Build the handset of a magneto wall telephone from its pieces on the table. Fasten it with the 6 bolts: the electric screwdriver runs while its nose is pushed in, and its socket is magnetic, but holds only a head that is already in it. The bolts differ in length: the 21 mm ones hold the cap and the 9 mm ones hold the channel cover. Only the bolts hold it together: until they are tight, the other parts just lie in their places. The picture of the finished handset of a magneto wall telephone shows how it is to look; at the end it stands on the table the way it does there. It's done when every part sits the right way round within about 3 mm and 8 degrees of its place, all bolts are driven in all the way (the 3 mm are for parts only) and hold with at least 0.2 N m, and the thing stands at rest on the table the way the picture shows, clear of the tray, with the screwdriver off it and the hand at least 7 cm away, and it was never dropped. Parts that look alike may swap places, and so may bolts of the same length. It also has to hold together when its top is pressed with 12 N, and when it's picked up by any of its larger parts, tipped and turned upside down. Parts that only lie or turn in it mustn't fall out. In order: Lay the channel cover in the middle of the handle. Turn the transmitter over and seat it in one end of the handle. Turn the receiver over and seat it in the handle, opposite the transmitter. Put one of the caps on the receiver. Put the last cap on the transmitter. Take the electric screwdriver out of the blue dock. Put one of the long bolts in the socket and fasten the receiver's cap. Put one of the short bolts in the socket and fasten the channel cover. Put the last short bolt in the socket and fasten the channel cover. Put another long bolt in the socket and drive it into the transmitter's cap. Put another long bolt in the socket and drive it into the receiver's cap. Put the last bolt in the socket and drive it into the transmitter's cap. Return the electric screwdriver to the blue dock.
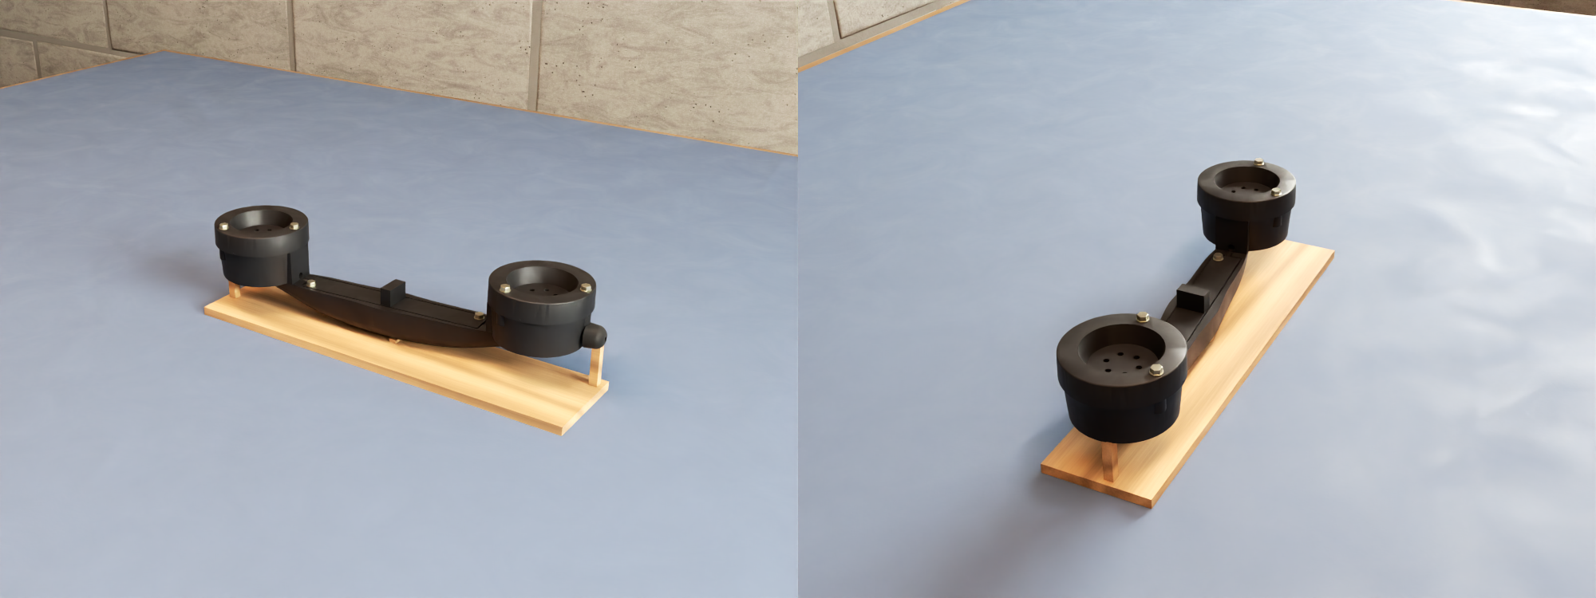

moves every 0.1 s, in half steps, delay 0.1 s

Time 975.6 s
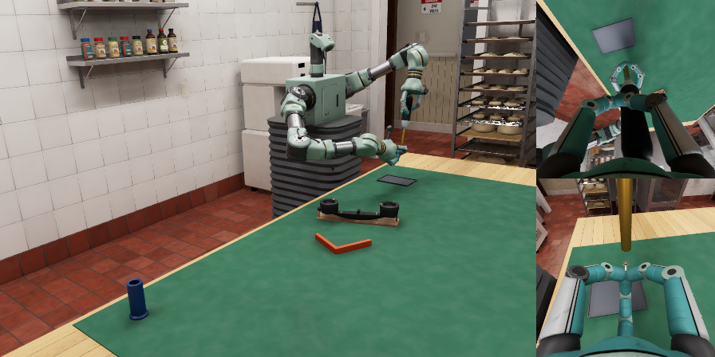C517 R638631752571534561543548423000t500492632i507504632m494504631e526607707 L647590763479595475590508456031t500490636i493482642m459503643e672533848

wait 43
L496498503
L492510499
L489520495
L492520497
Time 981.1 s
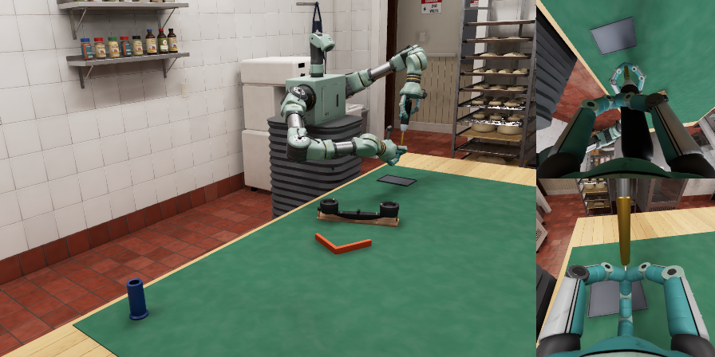C517 R638631752571534561543548423000t500492632i507504632m494504632e526608707 L646594762479594475590508456031t500490636i493482642m459503643e672535846

hold
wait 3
L498498502500496500500
L499496504502486502500
L497496507505474503500
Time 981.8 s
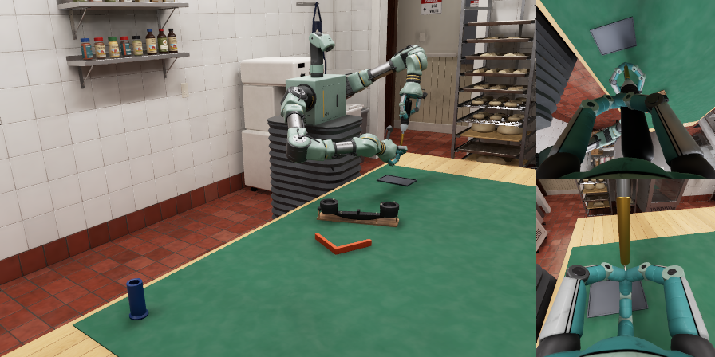C517 R638631752571534561543548423000t500492632i507504632m494504632e526608707 L646594762479594475590508457031t500490636i493482642m459503643e672535846

L495494509505464505500
L491494509507458507500
L489496508507454507500
L489500508507454507500
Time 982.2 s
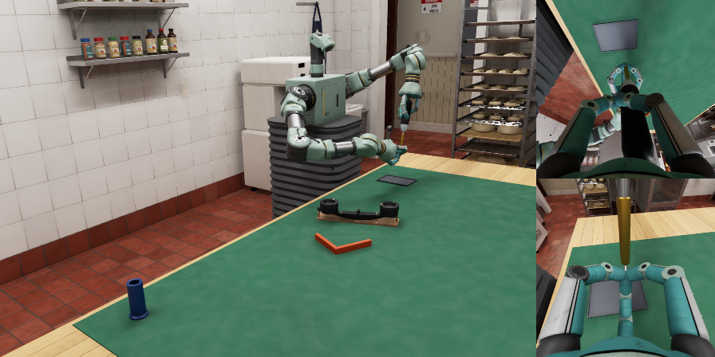C517 R638631752571534561543548423000t500492632i507504632m494504632e526607707 L645594763481595474596512473031t500490636i493482642m459503643e672534847

R498496502 L489500506507454507500
L491498505505462507500e493490495
L497496505502490502500
L502494502497518496500
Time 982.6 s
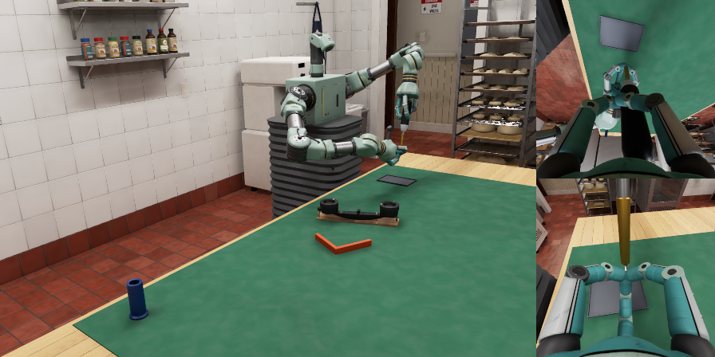C517 R637631752571534561543548423000t500492632i507504632m494504632e526607707 L644594763484595473599516500031t500490636i493482642m459503643e671532847

L508494501493538493500
L508496499493546493500
L508498501493546493500
L508498501491548493500
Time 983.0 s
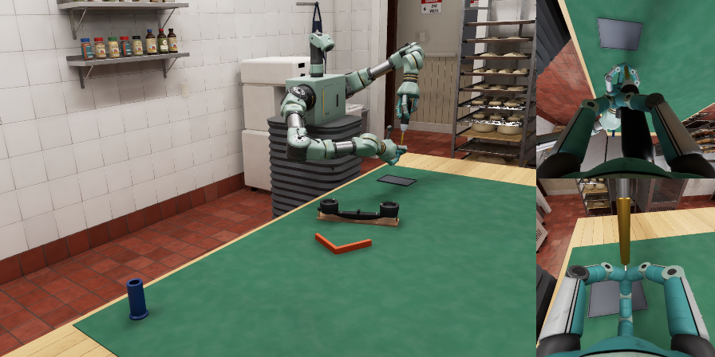C517 R638631752571534561543548423000t500492632i507504632m494504632e526607707 L645593763483595474598514485031t500490636i493482642m459503643e671532847

L508498501491546491500
L510498501491546491500
L508498499493546491500
L506498497493546493500
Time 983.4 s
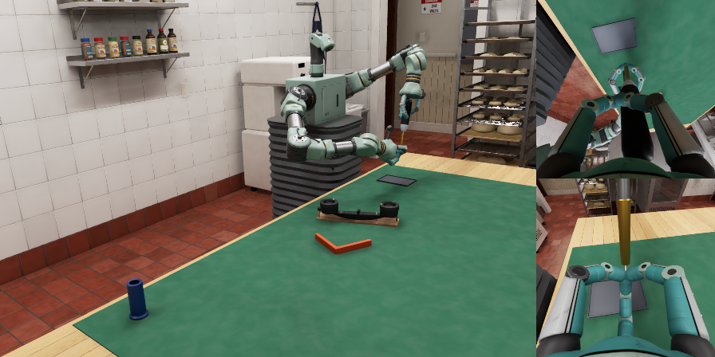C517 R638631752571534561543548423000t500492632i507504632m494504632e526607707 L646594763480594474591508459031t500490636i493482642m459503643e672534847

L503498495493546493500
L505496495491546491500
L505496495491548491500
L505494495491548491500
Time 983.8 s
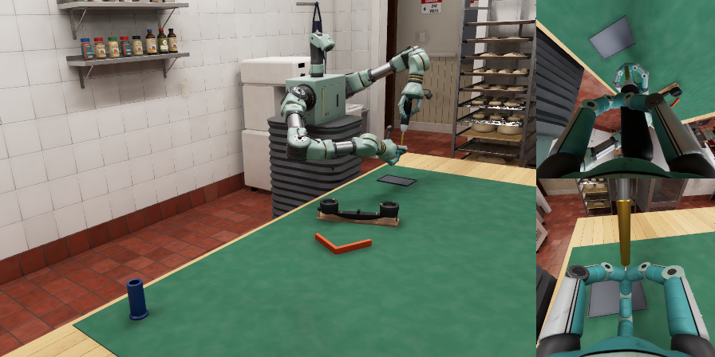C517 R638631752571534561543548423000t500492632i507504632m494504632e526607707 L647594762477594476577502436031t500490636i493482642m459503643e672536845

L503496495493546493500
L503496493491546491500
L503496495491546491500
L503496495491546491500
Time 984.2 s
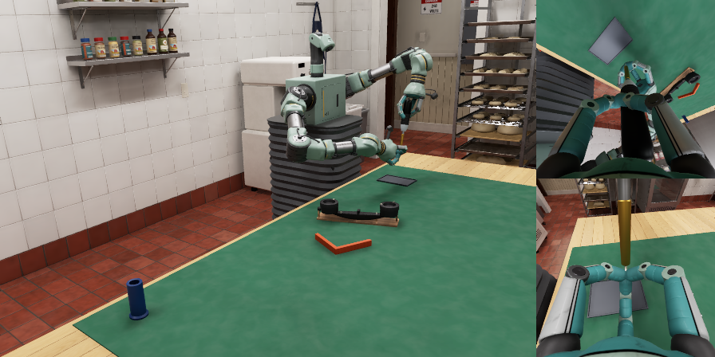C517 R638631752571534561543548423000t500492632i507504632m494504632e526607707 L648594760475594478556496417031t500490636i493482642m459503643e672537843

L501494496493546493500
L501494496493546493500
L501494494491546493500
L501494494491546491500
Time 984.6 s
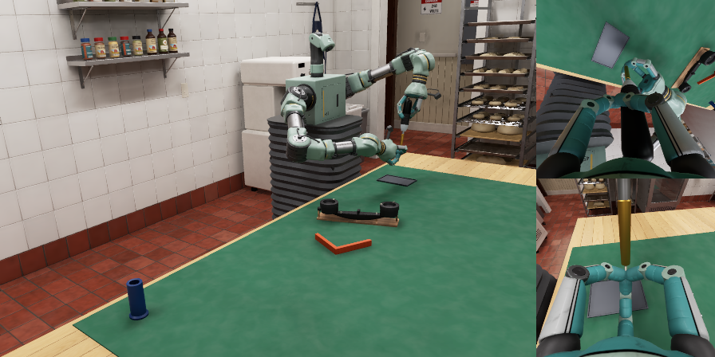C517 R638631752571534561543548423000t500492632i507504632m494504632e526607707 L649594759474595481532490406031t500490636i493482642m459503643e671538841

L499496492491546491500
L497496492493546491500
L495496493493546493500
L495494495493542493500
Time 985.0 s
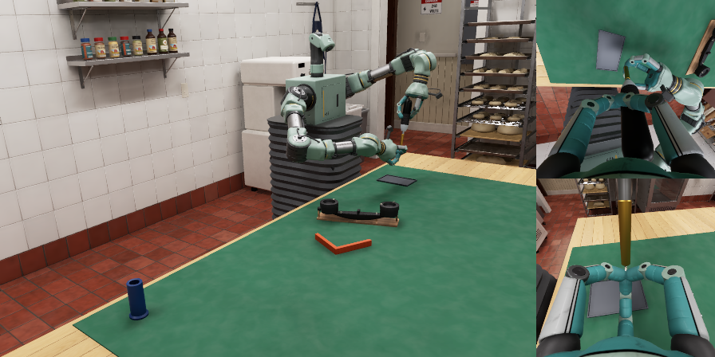C517 R637631752571534561543548423000t500492632i507504632m494504632e526607707 L649594757473595483505484401031t500490636i493482642m459503643e670538838

L498492500493528497500
L500490502496514499500
L501486506
L501482508
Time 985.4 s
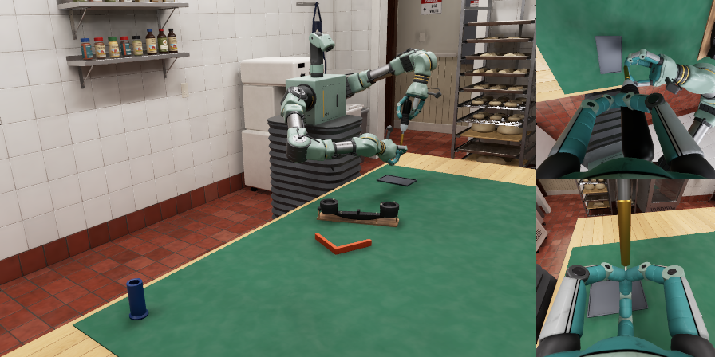C517 R637631752571534561543548423000t500492632i507504632m494504632e526607707 L648593756473595485485481403031t500490636i493482642m459503643e669538836

L503478508
L503478506
L503482504
R501498504i495497497m504498497
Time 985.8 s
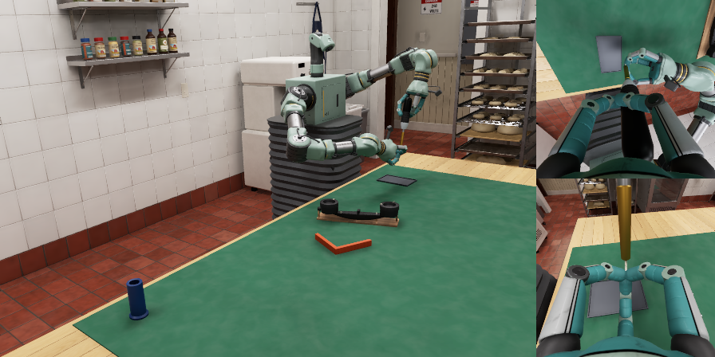C517 R637631752571534561543548423000t500492632i507504632m494504632e526607707 L649591757473595485485481403031t500490636i493482642m459503643e669537836

Rt500504498m505497497
Rt500504497i494496496m505497496 L499498504
R498496502t500505497i494496495m506496496
hold
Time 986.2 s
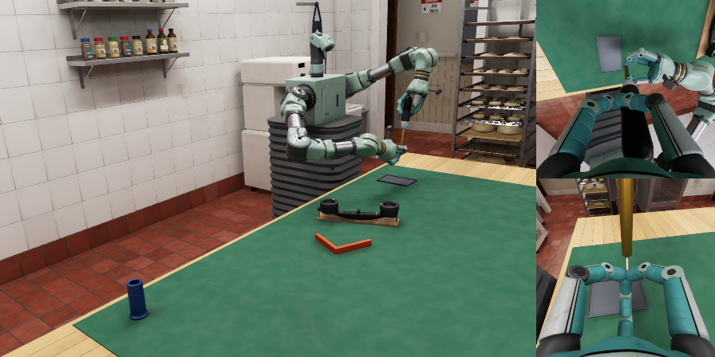C517 R638631752571534561543548423000t500492632i506504632m494503632e526607707 L649590757473595485485481403031t500490636i493482642m459503643e668537836

Ri494496495
Rt500505497
hold
hold
hold
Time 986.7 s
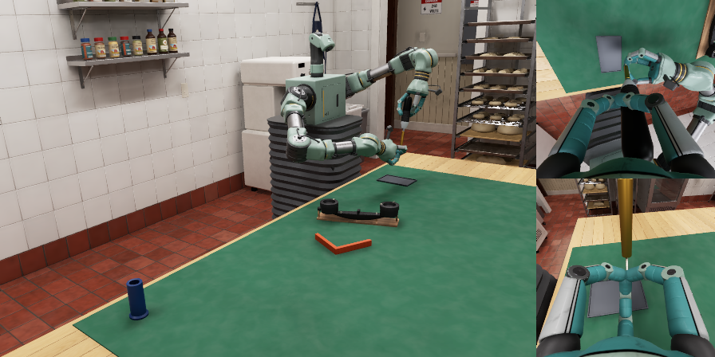C517 R637631752571534561543548423000t500493632i506504632m494503632e526607707 L649590757473595485485481403031t500490636i493482642m459503643e669537836

hold
hold
hold
hold
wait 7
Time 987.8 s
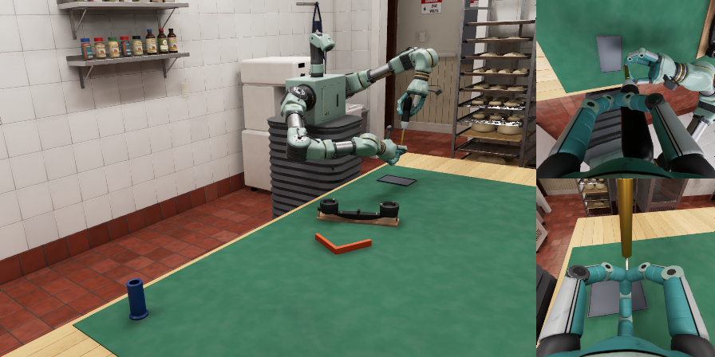C517 R637631752571534561543548423000t500493632i506504632m494503632e526607707 L649590757473595485485481403031t500490636i493482642m459503643e669537836

hold
hold
hold
hold
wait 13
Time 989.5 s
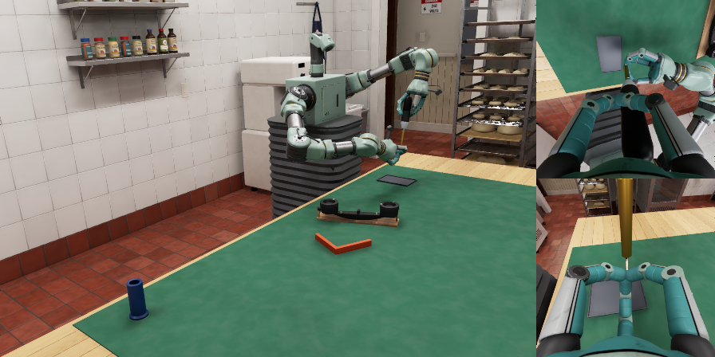C517 R637631752571534561543548423000t500493632i506504632m494503632e526607707 L649590757473595485485481403031t500490636i493482642m459503643e669537836

hold
hold
hold
hold
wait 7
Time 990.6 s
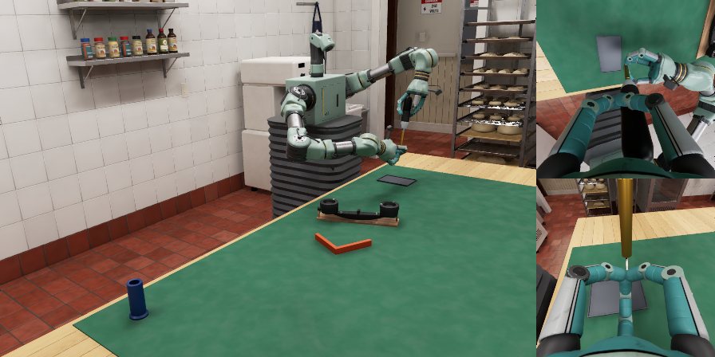C517 R637631752571534561543548423000t500493632i506504632m494503632e526607707 L649590757473595485485481403031t500490636i493482642m459503643e669537836

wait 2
R493496497503502508500m506497496 L501488506500502500500
R481496482508510525500t500502498i497497497m503498497 L506468511500504498500
R465494465514518544500t500496500i503501500m496502500 L516454524500508498500
R452490450521528560500t500494501i506503501m494504501 L531456550501510496500
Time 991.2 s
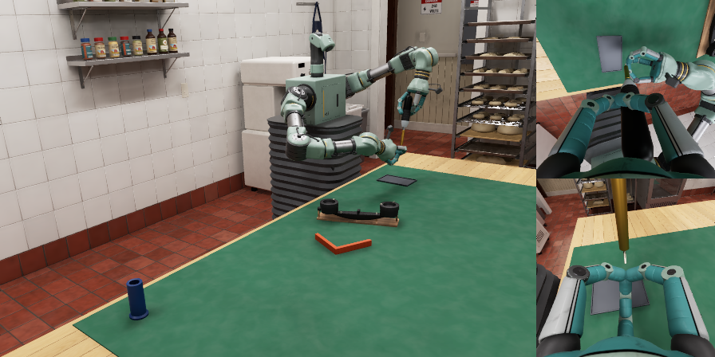C517 R636631750570538560537553424000t500492632i506504632m494503632e525606707 L650588757473595485484481403031t500490636i493482642m459503643e668536836

R445486443524534569500t500493501m494504501 L546474578501514494500
R444480445525540573500t500493500i506504500m494504501 L559492599503516492500
R444470449523542574500t500495500i505503500m495503501 L564504608503518493500
R445458455520546572500t500494500i506503500m494503500 L567510612503516493500
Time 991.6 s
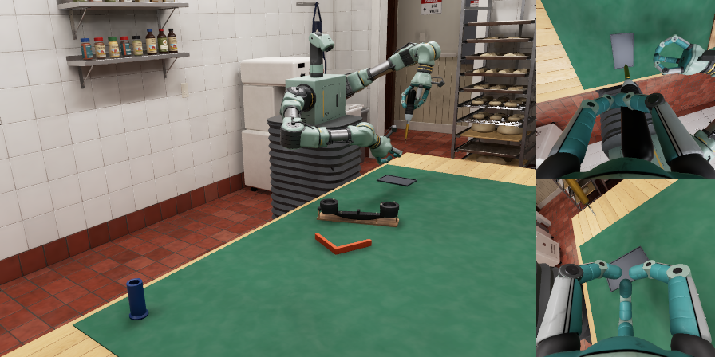C517 R627629740563556554498570429014t500484633i513508632m487508632e520593703 L657584769476596488476482405031t500490636i493482642m459503643e671533845

R445450453518550568500t500495500i505503500m495503500 L569512613503516493500
R445446453516554566500t500494500i506503500m494503500 L571512613503516493500
R444448451511558565500 L573508613503518493500
R446448451509560563500t500494500i506503500m494503500 L571504611503518493500
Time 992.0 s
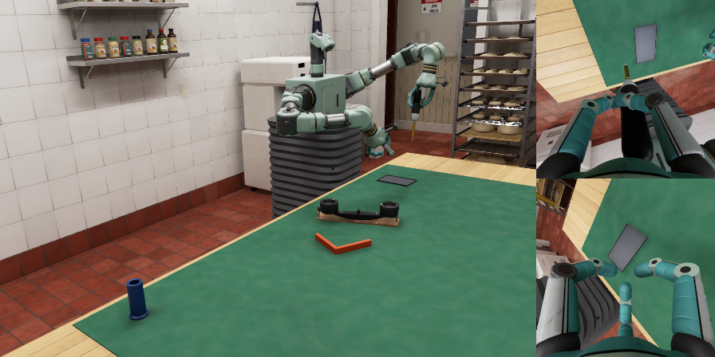C517 R617622732551573544452567444028t500478633i519511632m481511633e516581701 L670587788479597492466485407031t500490636i493482642m459503643e676533861

R448448451507562562500 L567504612503518493500
R448446451506566558500t500494500i506503500m494503500 L563502612503516493500
R446448451502568554500 L561502612505516495500
R446448451500570553500t500494502i506504502m495504502 L563502612505516495500
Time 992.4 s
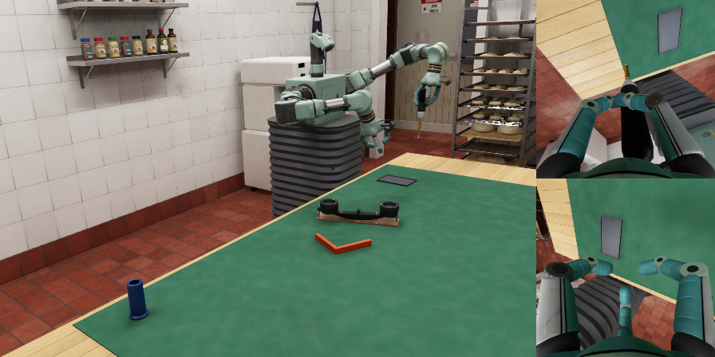C517 R608614723537587532416546472041t500471632i525514632m475514633e516571701 L681588806482598495456487411031t500490636i493482642m459503643e677534877

R444450451495572551500t500495504i507504506m493504506 L562504610505518495500
R447448453493572548500t500494505e515440506 L564508610503518493500
R445450453488574544500t500496504i505503506m495503506 L564508610505518493500e491504562
R445450455486574540500t500494507i504502506m496502506 L564508608505518495500
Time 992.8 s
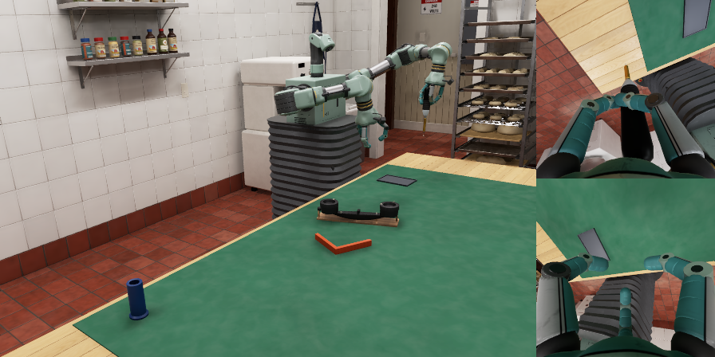C517 R598606714521596518402519510057t500465637i532518638m468518638e516562702 L692590824485599498447490416031t500490636i493482642m459503643e677535890

R448452459483574537500i503502505m497502505 L560508609505516495500
R452456462483566533500t500495506i503502505m497502505 L558512605505516495500
R463464469485552524500 L553514603505516495500e493526551
R477476481490530516500 L552512594505516495500
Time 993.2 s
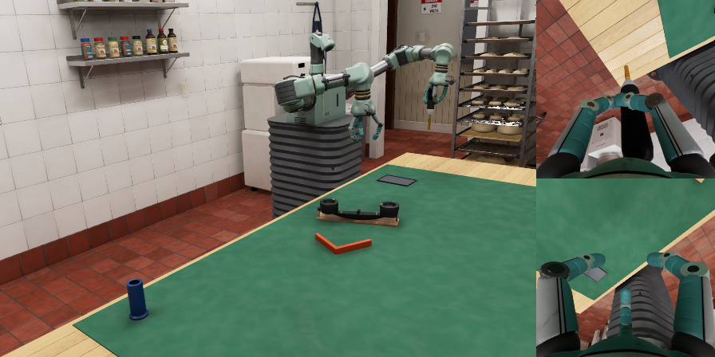C517 R589599707504600504413502548068t500459644i537521644m463521645e517553703 L703592843488599502439494421031t500490636i493483642m459503643e675537901

Rt500499500 L548508584503514495500e499530535
Rt500499500 L543504573503512495500
L534502556504510497500
L519500536
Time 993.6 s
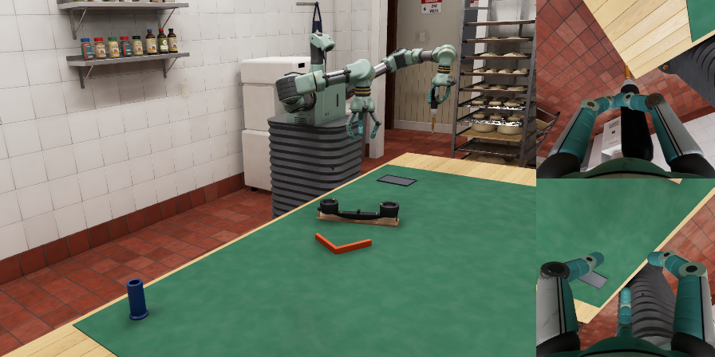C517 R588597705500600500417500556070t500457645i538521645m463521646e518550704 L712595857491599504432497426031t500490636i493483642m459503643e674542909

hold
hold
hold
hold
hold
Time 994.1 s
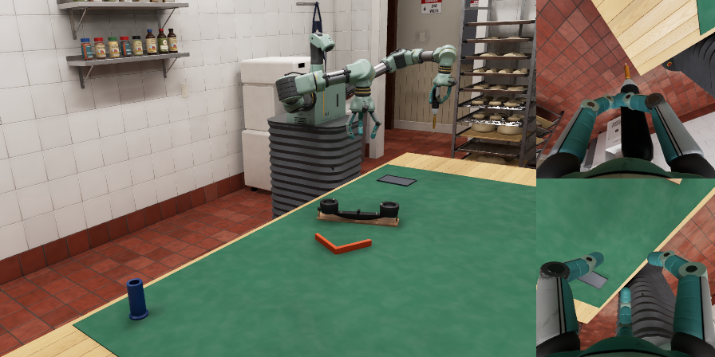C517 R588597705500600500417500556070t500457645i537521645m463521646e518550704 L714595860491599506431498428031t500490636i493483642m459503643e674542910

hold
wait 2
B500499500
B500496500
B500491500
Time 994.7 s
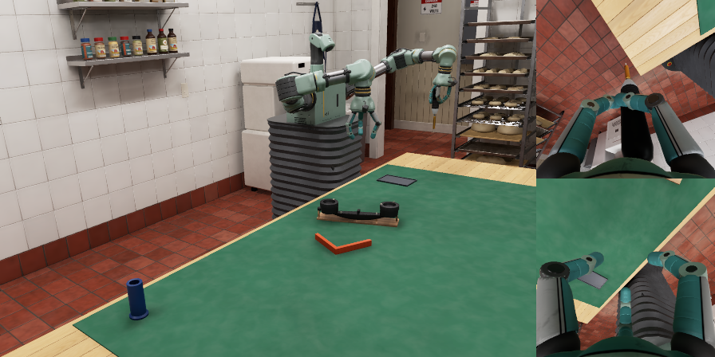C517 R588597705500600500417500556070t500457645i537521645m463521646e518550704 L714595860491599506431498428031t500490636i493483642m459503643e673542910

B500486500
B500480500
B500475500
B500470500
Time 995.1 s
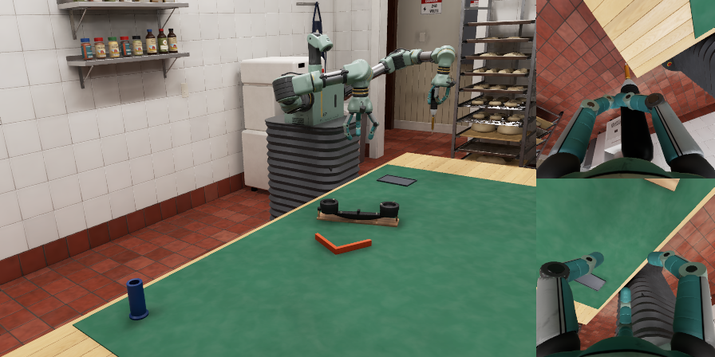C517 R584597700500600500417500556070t500457645i537521645m463521646e515550700 L710595855491599506431498428031t500490636i493483642m459503643e670542906

B500466500
B501462500
B501457499
B500453499
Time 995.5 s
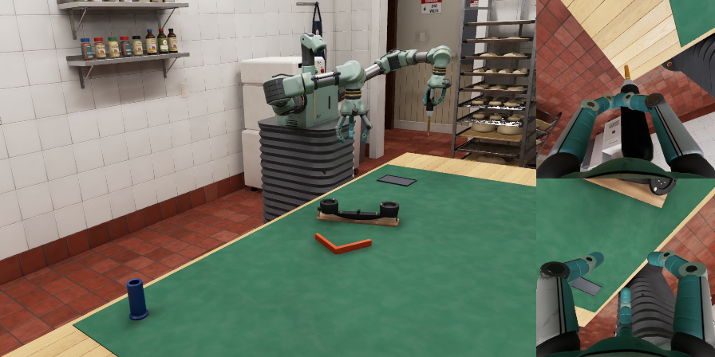C517 R575597689500600500417500556070t500457645i537521645m463521646e506550690 L701595844491599506431498428031t500490636i493483642m459503643e662542896

B500449500
B500445500
B501441500
B500437499
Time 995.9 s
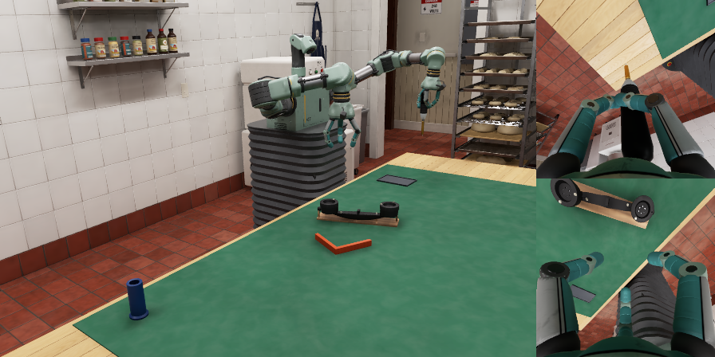C517 R562597673500600500417500556070t500457645i537521645m463521646e494550674 L688595827491599506431498428031t500490636i493483642m459503643e649542880

B501434500
B500431500
B501429500
B500427499
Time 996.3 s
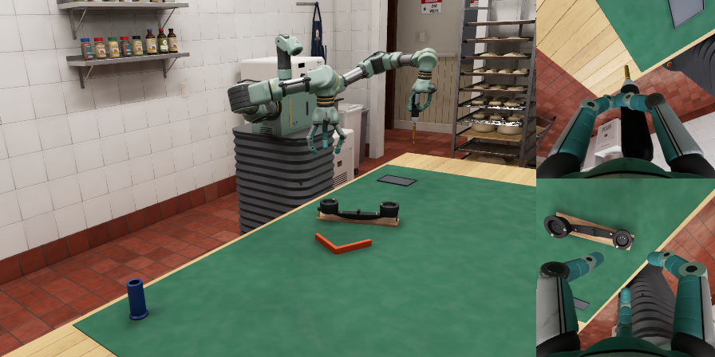C517 R545597652500600500417499556070t500457645i537521645m463521646e477550654 L671595806491599506431498428031t500490636i493483642m459503643e633542860

B501425499
B500423499
B501421500
B500420500
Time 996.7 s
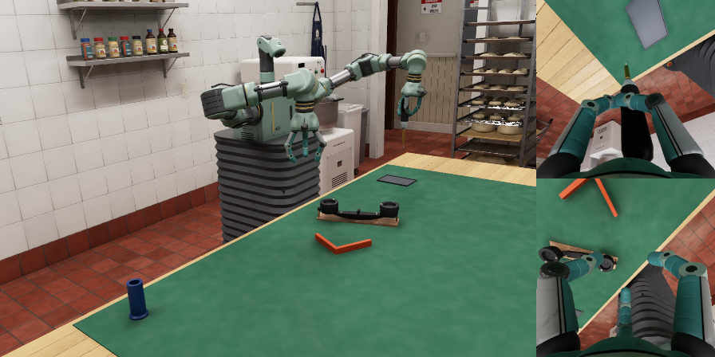C517 R525597628500600500417500556070t500457645i537521645m463521646e458550630 L652595782491599506431498428031t500490636i493483642m459503643e614542836

B501419500
B500419499
B501418499
B500419499
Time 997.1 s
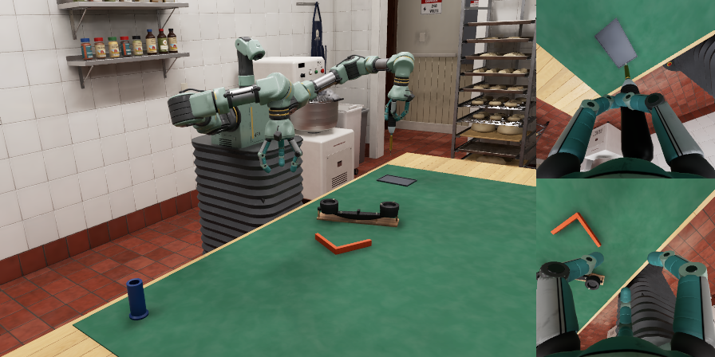C517 R505597603500600500417500556070t500457645i537521645m463521646e438550605 L632595757491599506431498428031t500490636i493483642m459503643e594542811

B501419500
B501420500
B501421500
L498496500 B500423499
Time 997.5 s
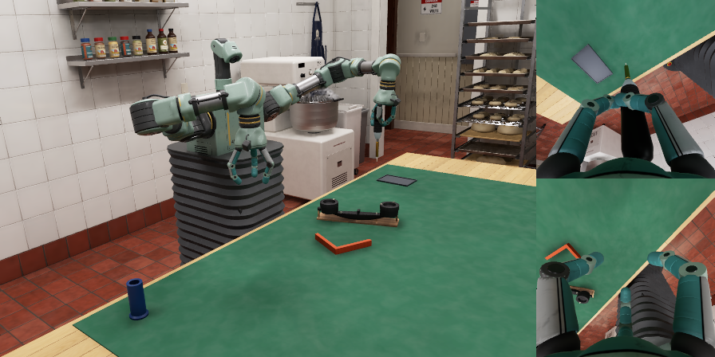C517 R484597577500600500417500556070t500457645i537521645m463521646e417550580 L611595731491599506431498428031t500490636i493483642m459503643e574542785

B500425500
B500426500
B501429500
B501431499
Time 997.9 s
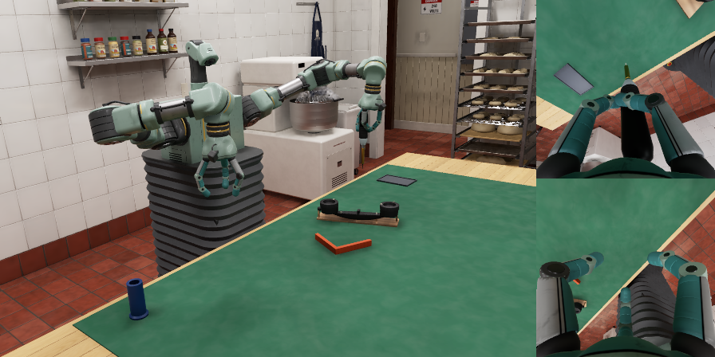C517 R465597554500600500418500557070t500457645i537521645m463521646e398550556 L592595708491599506431498428031t500490636i493483642m459503643e554542762

B501435499
B500437500
B500441500
B500445500
